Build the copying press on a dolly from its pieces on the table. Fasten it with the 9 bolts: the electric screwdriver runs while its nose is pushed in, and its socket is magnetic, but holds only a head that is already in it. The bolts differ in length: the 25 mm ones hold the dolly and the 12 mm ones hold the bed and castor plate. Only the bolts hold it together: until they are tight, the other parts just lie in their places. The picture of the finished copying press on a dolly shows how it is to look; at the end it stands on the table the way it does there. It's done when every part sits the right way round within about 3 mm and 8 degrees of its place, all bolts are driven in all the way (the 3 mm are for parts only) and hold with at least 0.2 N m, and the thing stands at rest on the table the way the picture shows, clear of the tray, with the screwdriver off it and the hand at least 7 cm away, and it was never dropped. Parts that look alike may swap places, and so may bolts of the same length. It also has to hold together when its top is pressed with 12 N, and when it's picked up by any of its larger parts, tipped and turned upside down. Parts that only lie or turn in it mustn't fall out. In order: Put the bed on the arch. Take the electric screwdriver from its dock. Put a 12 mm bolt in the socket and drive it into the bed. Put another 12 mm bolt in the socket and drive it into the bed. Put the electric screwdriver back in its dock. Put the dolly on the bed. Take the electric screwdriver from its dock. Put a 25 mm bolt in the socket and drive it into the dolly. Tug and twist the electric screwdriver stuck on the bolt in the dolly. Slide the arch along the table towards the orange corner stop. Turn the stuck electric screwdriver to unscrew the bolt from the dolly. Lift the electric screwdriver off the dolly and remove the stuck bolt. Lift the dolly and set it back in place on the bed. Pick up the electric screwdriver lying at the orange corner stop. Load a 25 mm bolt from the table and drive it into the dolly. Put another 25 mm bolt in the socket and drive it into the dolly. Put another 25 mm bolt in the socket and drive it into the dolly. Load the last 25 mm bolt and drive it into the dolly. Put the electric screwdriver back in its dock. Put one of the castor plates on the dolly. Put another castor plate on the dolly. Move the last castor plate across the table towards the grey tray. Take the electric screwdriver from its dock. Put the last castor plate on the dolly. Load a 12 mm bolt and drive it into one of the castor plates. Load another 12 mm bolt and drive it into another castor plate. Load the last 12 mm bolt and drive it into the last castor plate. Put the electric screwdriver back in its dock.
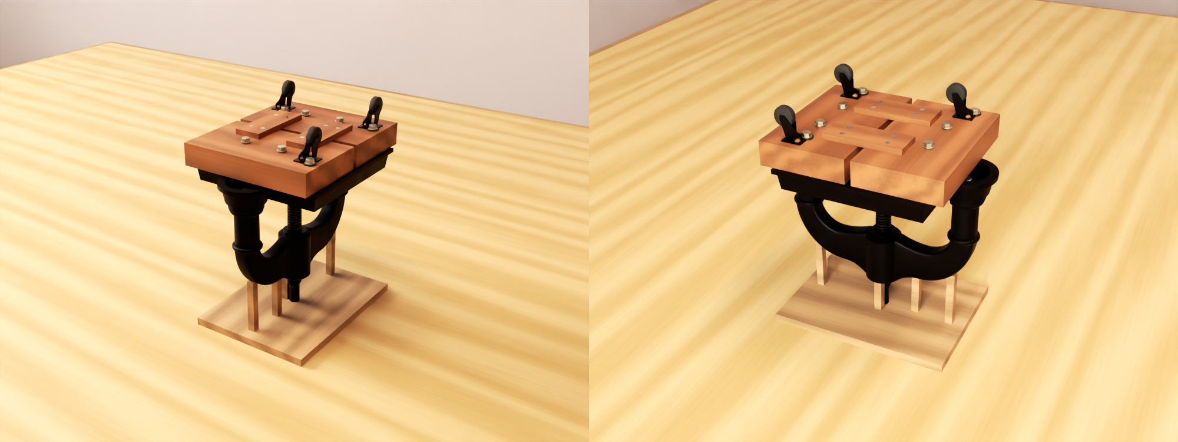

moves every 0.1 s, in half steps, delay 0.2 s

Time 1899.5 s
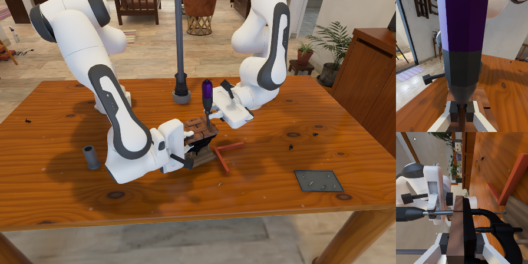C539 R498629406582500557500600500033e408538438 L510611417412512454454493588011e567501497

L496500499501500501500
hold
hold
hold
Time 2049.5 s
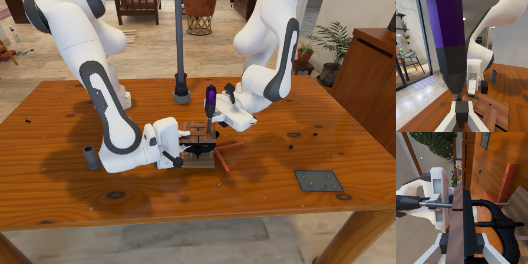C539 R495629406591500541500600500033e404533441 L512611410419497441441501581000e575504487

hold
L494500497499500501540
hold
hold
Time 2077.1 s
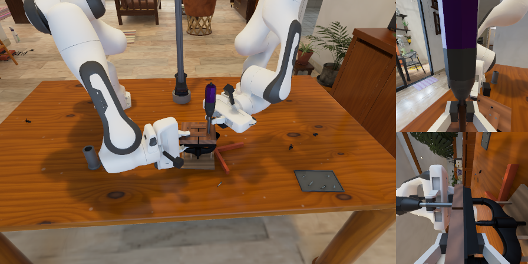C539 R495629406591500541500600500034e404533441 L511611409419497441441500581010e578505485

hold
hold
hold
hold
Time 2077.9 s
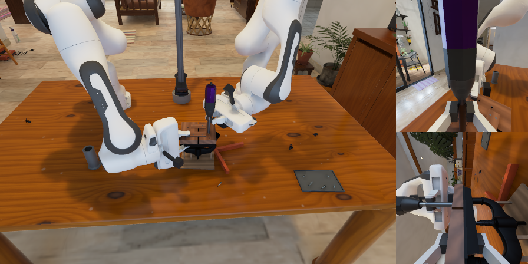C539 R495629406591500541500600500033e404533441 L511611408419497441441501581010e578505485

hold
hold
hold
hold
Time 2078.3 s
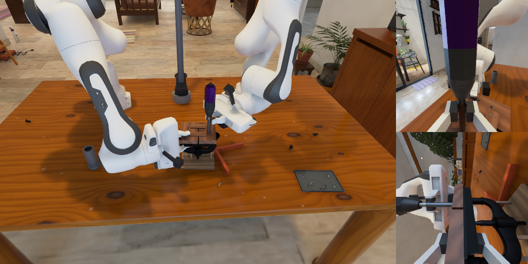C539 R495629406591500540500600500033e404533441 L511611409419497442442501581011e578505485

hold
hold
L499500499496496499500
hold
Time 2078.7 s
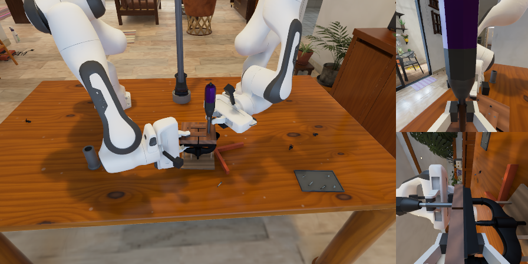C539 R495629406591500540500600500033e404533441 L511611409418497442442500582011e578505485

hold
hold
hold
hold
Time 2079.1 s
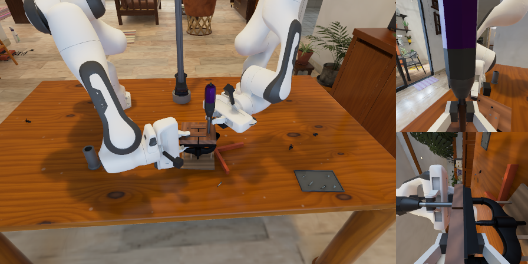C539 R495629406591500541500600500033e404533441 L511611408419497441441501581010e578505485

R506500503500500500514
R506500503500500500511
hold
hold
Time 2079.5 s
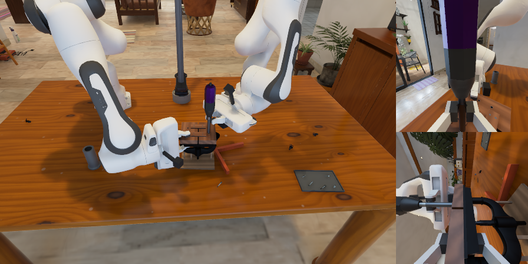C539 R495629406591500541500600500039e404533441 L511611408420497440440501580011e578505485

hold
hold
hold
hold
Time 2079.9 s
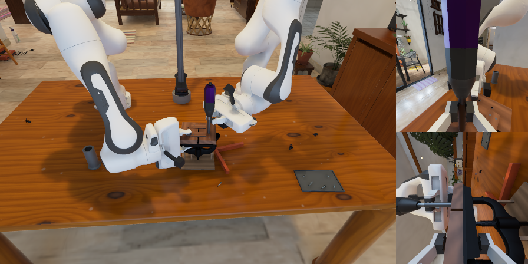C539 R496629406591500541500600500044e405533441 L511611408419497441441501581010e578505485

hold
R499500496
R496500493
R496500490
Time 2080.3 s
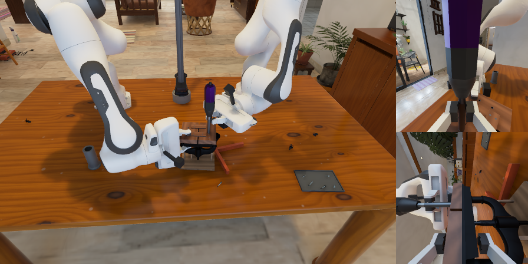C539 R496629406591500541500600500044e405533441 L512611408419497441441501581010e578505485

R496500490
R497500494
hold
L500500500
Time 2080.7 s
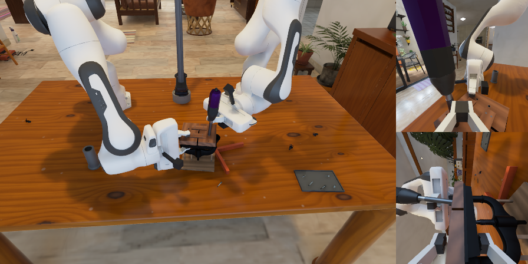C539 R495629404591500541500600500044e404533441 L511611409419497442441502581000e578505485

hold
hold
hold
hold
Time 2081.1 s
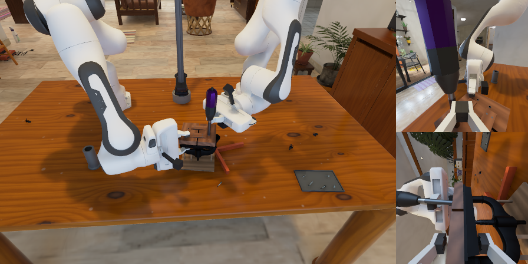C539 R495629404591500541500600500044e404533441 L511611409419497441441502581000e578505485

hold
hold
L500500500500500500530
L503500503
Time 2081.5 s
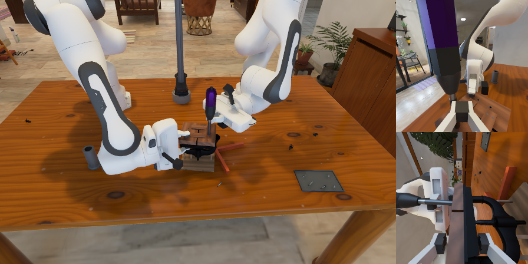C539 R495629404591500541500600500044e404533441 L511611408419497441441502581000e578505485

L506500503
L509500506
L510500507
L510500507
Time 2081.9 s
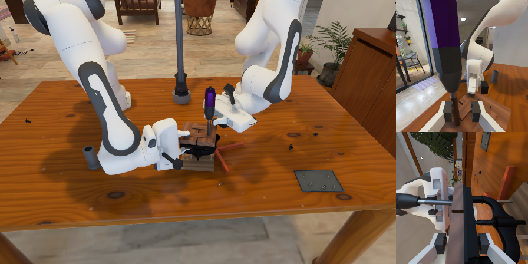C539 R495629404591500541500600500044e404533441 L512611409419497441441502581030e578505485

hold
L503500500
hold
hold
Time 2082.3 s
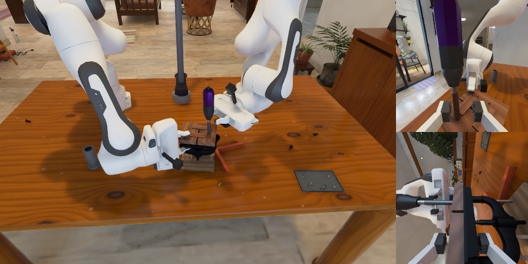C539 R495629404591500541500600500044e404533441 L513611410419497441441502581030e577505487

hold
hold
hold
hold
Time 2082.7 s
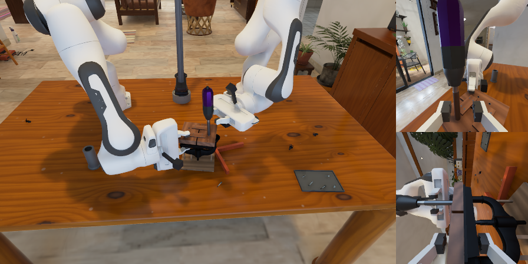C539 R495629404591500541500600500044e404533441 L514611410419497441441502581030e578505487

hold
hold
hold
hold
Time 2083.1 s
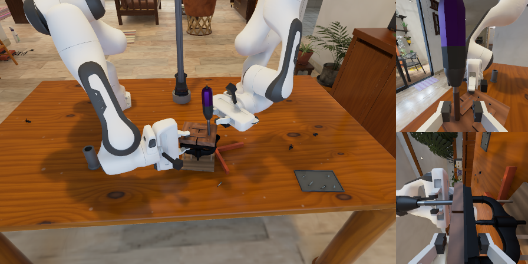C539 R495629404591500541500600500044e404533441 L514611410419497441441502581030e578505486

hold
hold
hold
hold
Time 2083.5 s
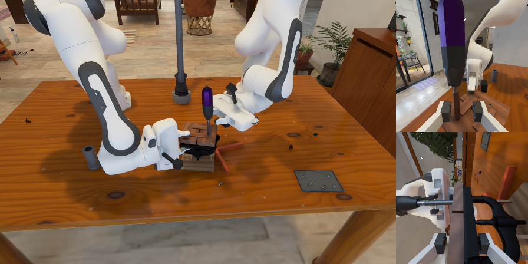C539 R495629404591500541500600500044e404533441 L514611410419497441441502581030e578505486

hold
hold
hold
hold
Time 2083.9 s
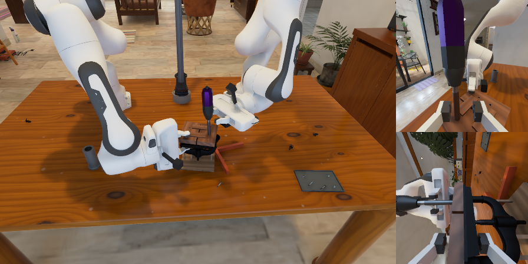C539 R495629404591500541500600500044e404533441 L514611410419497441441502581030e578505486

hold
hold
hold
hold
